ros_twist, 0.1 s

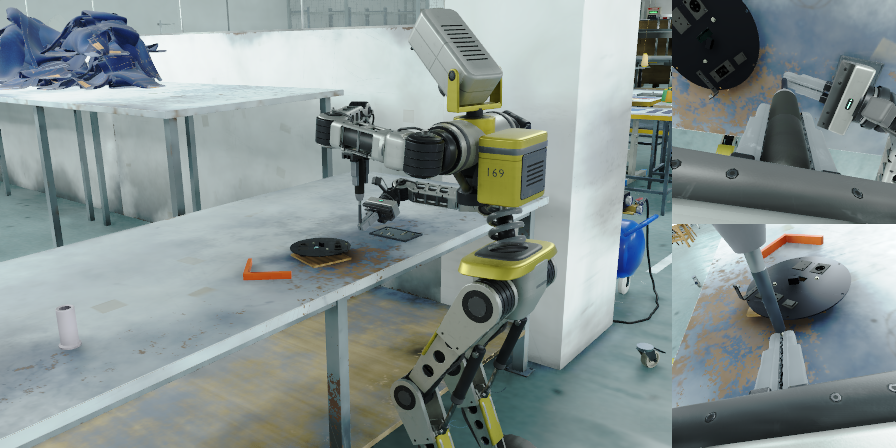R 467 -84 62, 8 92 -39, 100 -8 0, 1. L 464 -72 210, 1 0 -100, -9 -100 0, 30. Base. Camera -794 1528 649, 62 -73 -27, -77 -64 -3

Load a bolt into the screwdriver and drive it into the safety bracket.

right_twist: {linear: {x: 0.000, y: 0.000, z: 0.000}, angular: {x: 0.00, y: 0.00, z: 0.00}}
right_gripper: {position: 0.000}
left_twist: {linear: {x: 0.018, y: 0.015, z: 0.000}, angular: {x: 0.02, y: 0.02, z: -2.11}}
left_gripper: {position: 0.020}
cmd_vel: {linear: {x: 0.000, y: 0.000}, angular: {z: 0.00}}
